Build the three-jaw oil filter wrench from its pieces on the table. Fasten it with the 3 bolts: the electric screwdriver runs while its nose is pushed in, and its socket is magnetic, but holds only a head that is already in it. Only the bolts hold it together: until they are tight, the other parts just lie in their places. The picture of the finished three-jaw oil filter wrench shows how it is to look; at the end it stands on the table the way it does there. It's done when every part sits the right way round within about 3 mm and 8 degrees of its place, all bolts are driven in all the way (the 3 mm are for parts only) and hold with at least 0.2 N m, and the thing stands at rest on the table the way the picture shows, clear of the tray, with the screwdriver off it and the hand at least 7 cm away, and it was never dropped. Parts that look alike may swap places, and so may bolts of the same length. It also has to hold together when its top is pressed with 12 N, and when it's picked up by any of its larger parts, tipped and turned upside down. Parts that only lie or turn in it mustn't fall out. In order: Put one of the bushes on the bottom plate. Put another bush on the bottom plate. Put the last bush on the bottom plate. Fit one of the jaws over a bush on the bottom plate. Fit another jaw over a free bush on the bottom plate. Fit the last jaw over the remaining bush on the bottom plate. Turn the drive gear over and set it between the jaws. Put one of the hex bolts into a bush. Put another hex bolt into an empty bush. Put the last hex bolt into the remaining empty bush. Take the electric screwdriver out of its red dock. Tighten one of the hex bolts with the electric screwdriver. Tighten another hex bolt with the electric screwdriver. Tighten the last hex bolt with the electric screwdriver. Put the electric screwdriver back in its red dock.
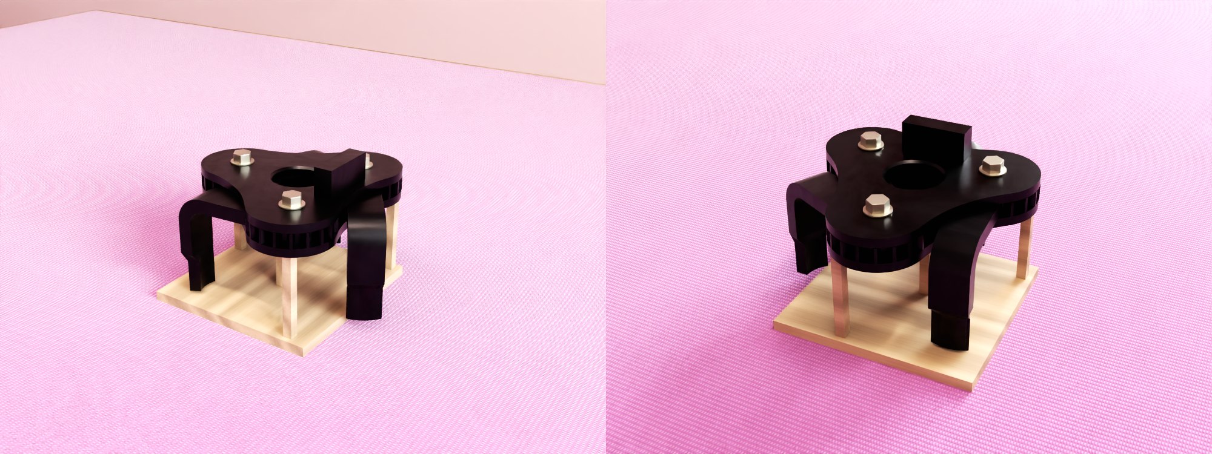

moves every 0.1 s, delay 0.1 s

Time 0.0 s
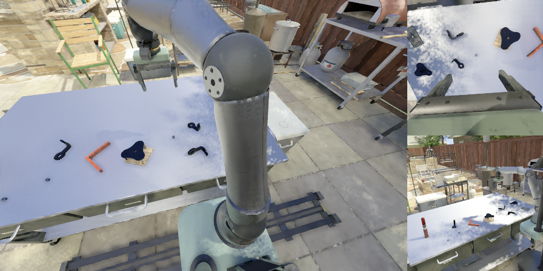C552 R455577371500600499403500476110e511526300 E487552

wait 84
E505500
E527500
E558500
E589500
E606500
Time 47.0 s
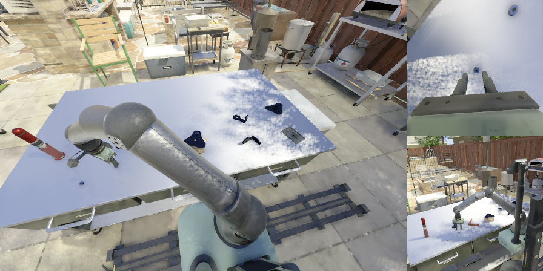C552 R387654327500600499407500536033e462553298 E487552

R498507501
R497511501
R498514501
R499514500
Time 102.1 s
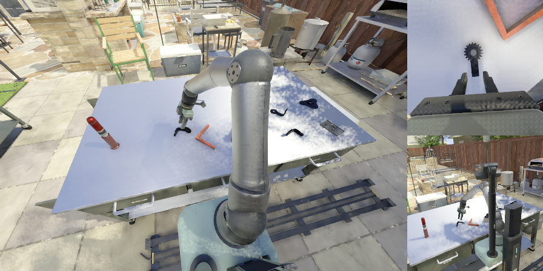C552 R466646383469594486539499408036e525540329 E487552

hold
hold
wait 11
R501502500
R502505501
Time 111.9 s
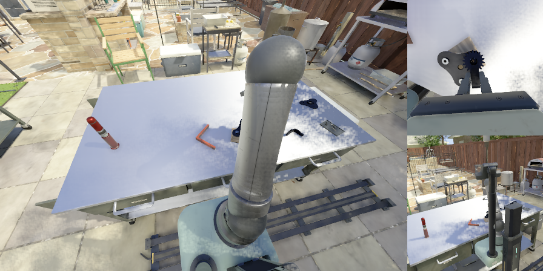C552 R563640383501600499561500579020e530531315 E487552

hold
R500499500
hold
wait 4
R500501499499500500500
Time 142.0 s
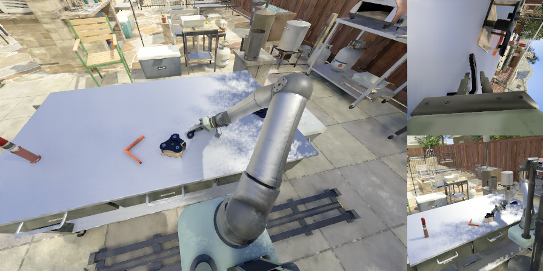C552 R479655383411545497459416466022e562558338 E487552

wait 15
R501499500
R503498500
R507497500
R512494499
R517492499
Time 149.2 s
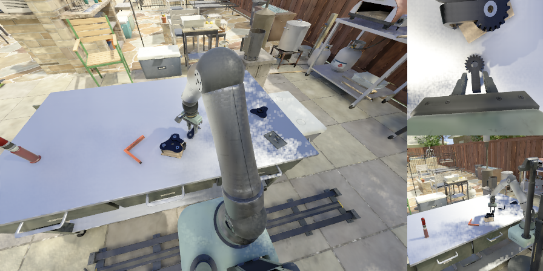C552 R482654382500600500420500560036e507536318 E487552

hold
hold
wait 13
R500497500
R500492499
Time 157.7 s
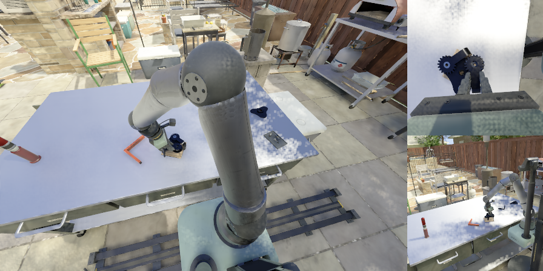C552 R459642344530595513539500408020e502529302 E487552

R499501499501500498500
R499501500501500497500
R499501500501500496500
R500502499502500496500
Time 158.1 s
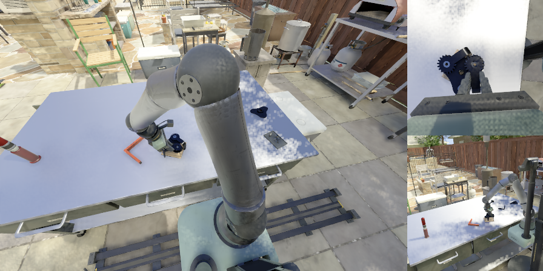C552 R459643344534593514539500408020e500530303 E487552

R500502499502500496500
R500501499502500495500
R499502499502500495500
R499503499502500496500
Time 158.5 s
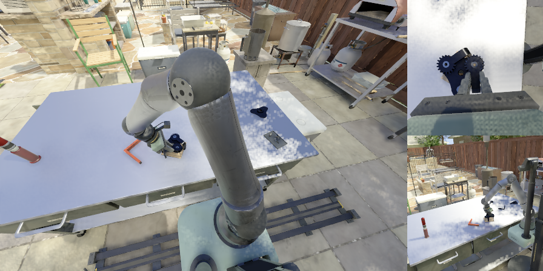C552 R459644343540590517539500408020e496531303 E487552

R500502499502500496500
R501502499502500496500
R500503500501500496500
R499503500501500495500
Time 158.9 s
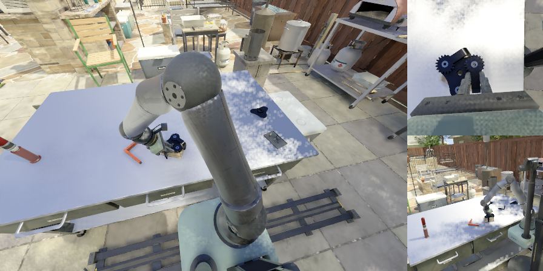C552 R459645343546587519539500408020e493533304 E487552

R499503500502500496500
R500502500501500498500
hold
hold
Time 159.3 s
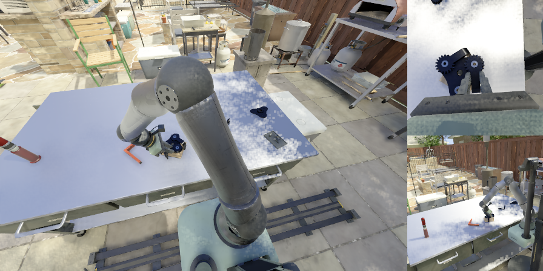C552 R459646343549585521539500408020e491534305 E487552

hold
hold
hold
hold
hold
hold
hold
hold
hold
hold
hold
hold
hold
R500502500
R500503500
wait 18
R499503500
R499504500
hold
hold
hold
hold
hold
hold
hold
hold
hold
hold
hold
hold
hold
hold
R498505500
R498506500
hold
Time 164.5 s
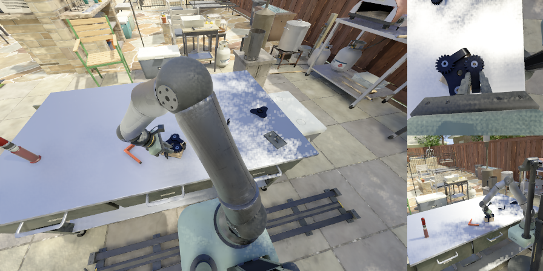C552 R459646343550584521539500408020e490535305 E487552

R498506500
hold
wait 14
R498507500499500501515
R498507500499500501505
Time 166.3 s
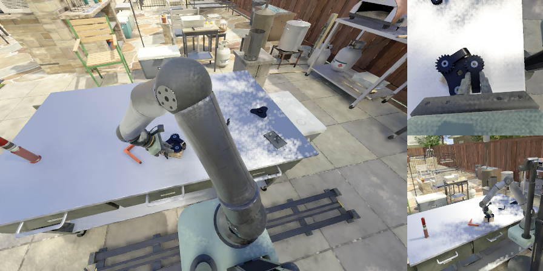C552 R459646343550584521538500408033e490535305 E487552

hold
hold
hold
hold
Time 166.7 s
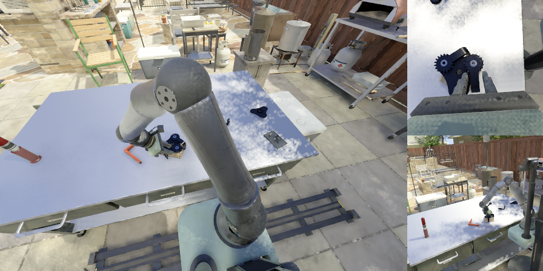C552 R458646343550584521538501408025e490535305 E487552

hold
R500504499
R500502499
R501498499
R501494499
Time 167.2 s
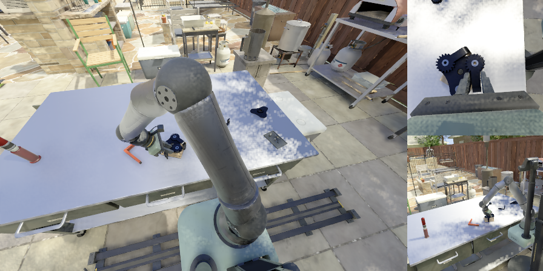C552 R458646343550584521539500408025e491535305 E487552

R501490500
R500489501
R500492501
R499495501
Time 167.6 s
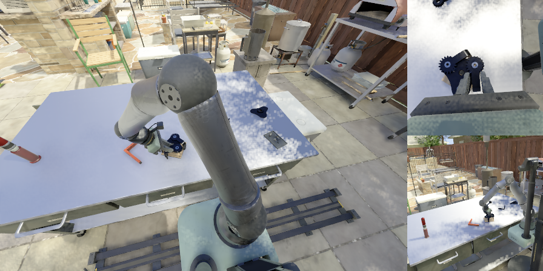C552 R459642343549585520539500408025e492533304 E487552

hold
hold
hold
hold
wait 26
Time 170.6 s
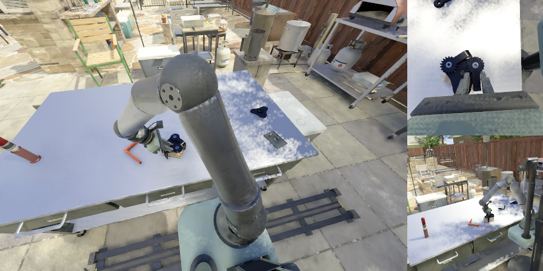C552 R458641343549585520539500408025e493533304 E487552

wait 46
R501501500
R501503499
R501505500
R501507500
R501508500
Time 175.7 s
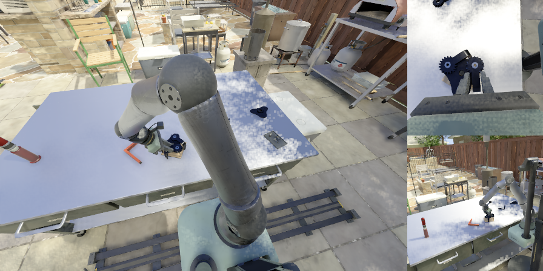C552 R459643343549585520538500408025e492534304 E487552

R501507500
R500505500
R500503500
hold
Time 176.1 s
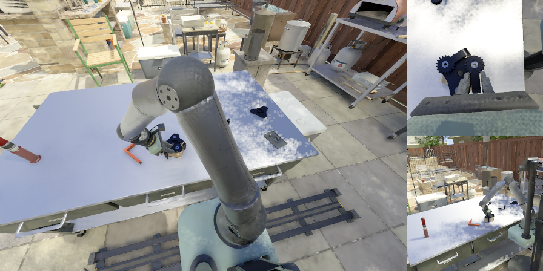C552 R459645343549585520538500408025e491534305 E487552

R500500500
R500500500500500500485
hold
hold
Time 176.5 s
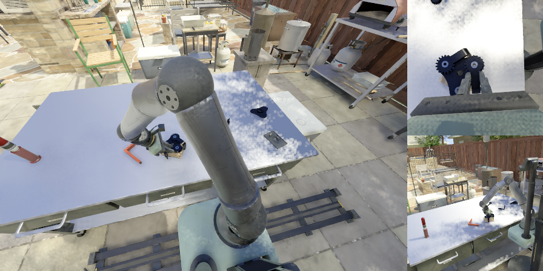C552 R459645343549585520538500408020e491534305 E487552

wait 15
R501500501
R502500501
hold
hold
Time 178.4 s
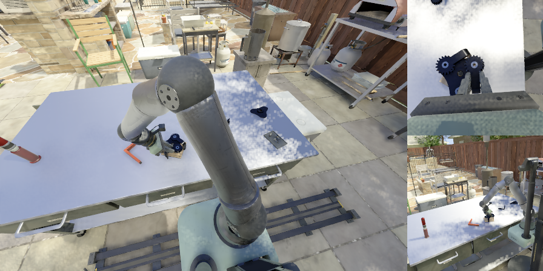C552 R460645344549585520539500408020e491534305 E487552

hold
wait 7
R500500500500500500514
R500500500500500500505
hold
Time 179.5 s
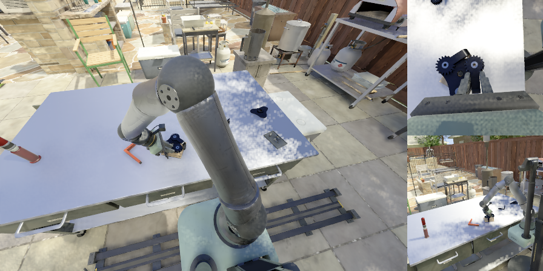C552 R460645344549585520538500408033e491534305 E487552

hold
hold
R500498500
R500496499
R500493499
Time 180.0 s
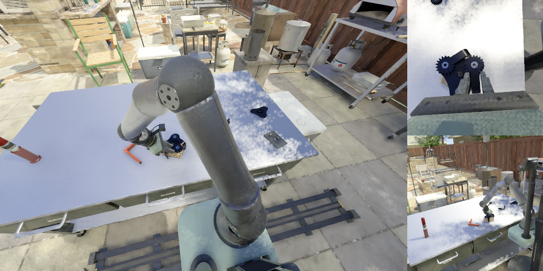C552 R460645344549585520538500408025e492534305 E487552

R500491499
R500490500
R500491501
R500494500
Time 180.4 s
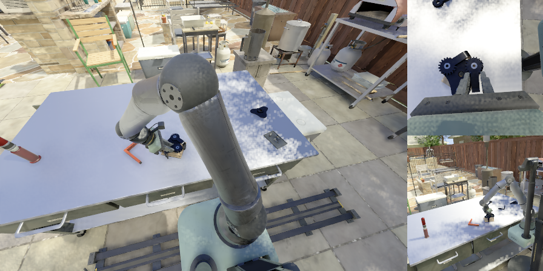C552 R460641343549585520539500408025e493532303 E487552

R500496500
hold
hold
hold
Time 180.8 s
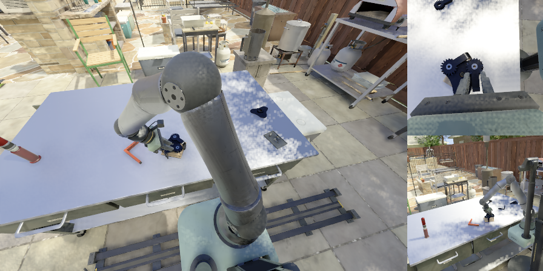C552 R460640343549585520539500408025e494532303 E487552

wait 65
R502497501
R505494503501501501513
R513493508503504504500
R522495513504507507500
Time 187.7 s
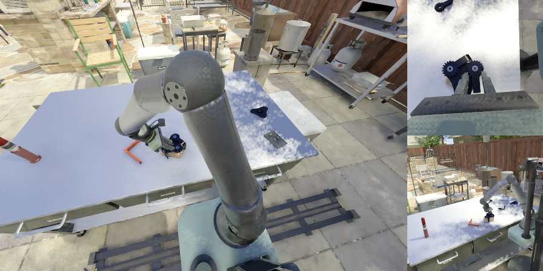C552 R463638345548585521536503407038e497530301 E487552

R530498519504510510500
R535500523505512512500
R538501525506513513500
R539500526505513513500
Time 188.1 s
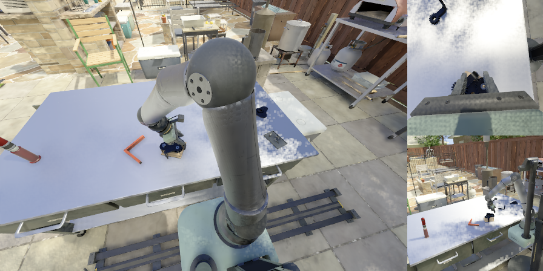C552 R477637355536591520518515403038e508525298 E487552

R539500527504513513500
R539501527504514513500
R539501527504515513500
R539500527503514513500
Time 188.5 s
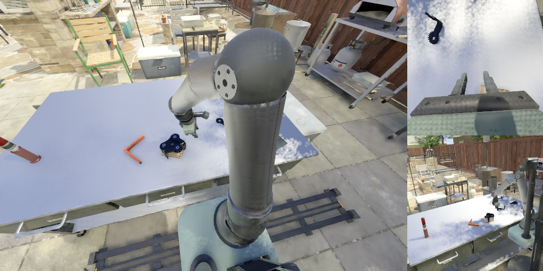C552 R494638367521596519492521403038e517523296 E487552

R540500526502514513500
R540500526502515513500
R540501526501515513500
R540503527500514513500
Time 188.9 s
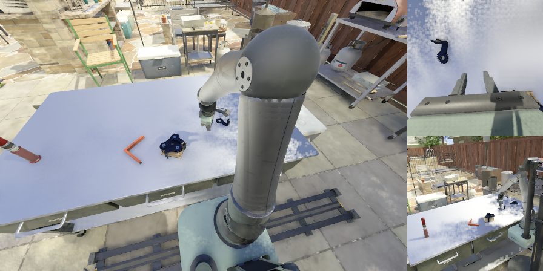C552 R512638379506598519466519408038e525523299 E487552

R541504527499514513500
R540503526499514513500
R539503525499514513500
R536504523498514512500
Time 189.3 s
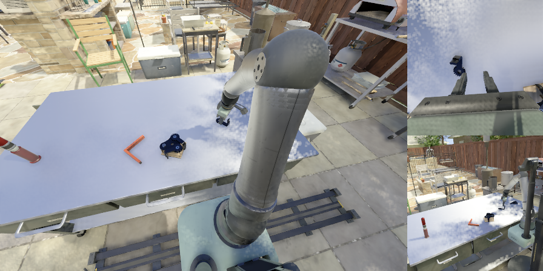C552 R529640390489598517444508417038e535527308 E487552

R529509520498511509500
R520514517499508507500
R510518510499505504500
R503520504
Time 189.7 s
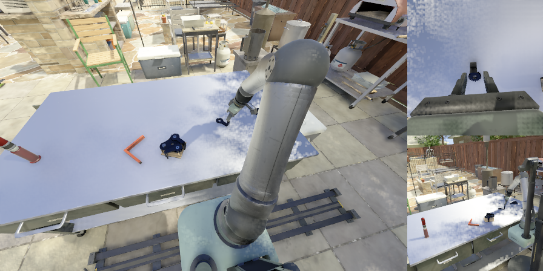C552 R538645398481597516434499425038e542533317 E487552

R500516502
R499510502
hold
hold
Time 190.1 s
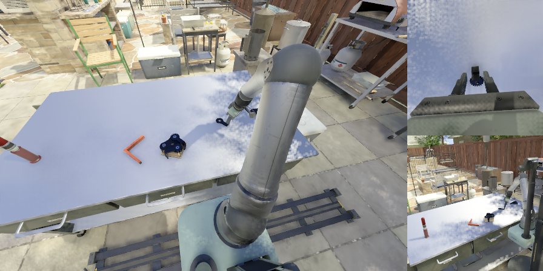C552 R538650398481597516433499425038e543535320 E487552

hold
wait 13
R500502500
R499505500
R498508500
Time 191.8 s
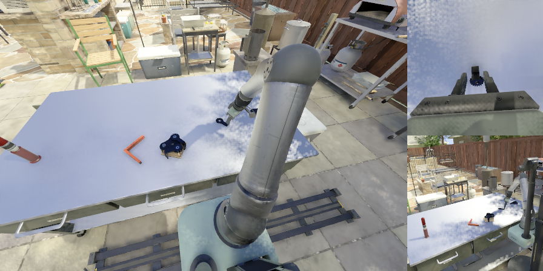C552 R538651398481597516433500425038e543535320 E487552

R498511500
R498514501
R498514501
R498511501
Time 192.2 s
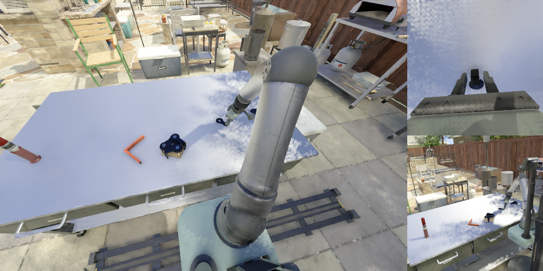C552 R537656399481597516433499425038e544537323 E487552

R499507502
R499504502
hold
hold
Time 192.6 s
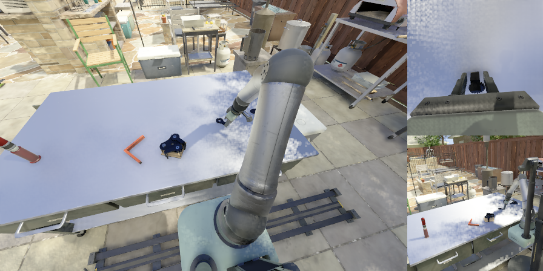C552 R536659399481597516433499425038e544539325 E487552

R500500500500500500471
hold
hold
hold
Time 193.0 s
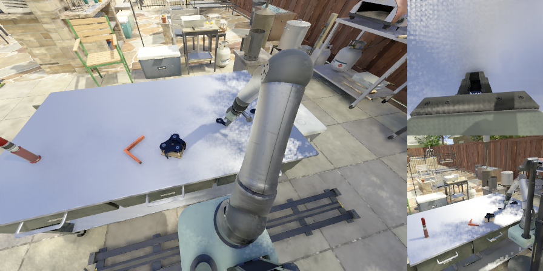C552 R536659399481597516433500426020e544539325 E487552

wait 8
R500499500
R500496500
R500492500
R500487501
R500482501500499498500
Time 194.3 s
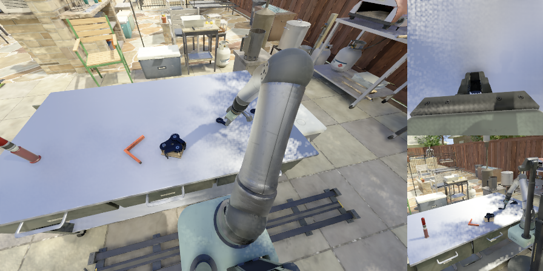C552 R536657399481597516433499425020e543537323 E487552

R499481499500497493500
R497483498499495488500
R495487496497494482500
R494490496495492477500
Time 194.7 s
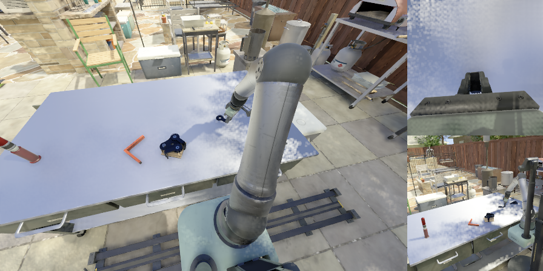C552 R536649399494599514438507422020e533534320 E487552

R494492495494491474500
R495492495493490474500
R495491496491490474500
R494490496490491473500
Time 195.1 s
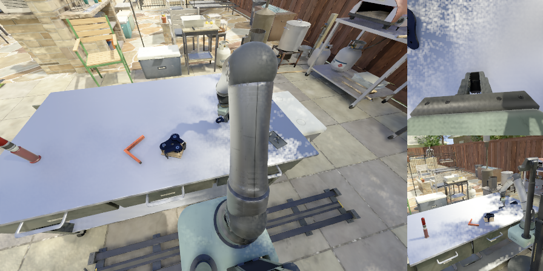C552 R534645396530595506456520413020e517535321 E487552

R493490496489492474500
R493489495488492475500
R493488495487493475500
R491487495486494475500
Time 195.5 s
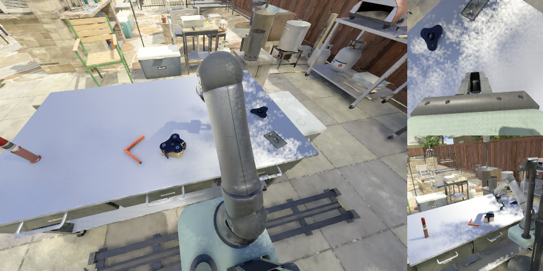C552 R531641394564577497475517405020e503542325 E487552

R491490495486495476500
R492493496487496479500
R494497497489497484500
R495501497492499489500
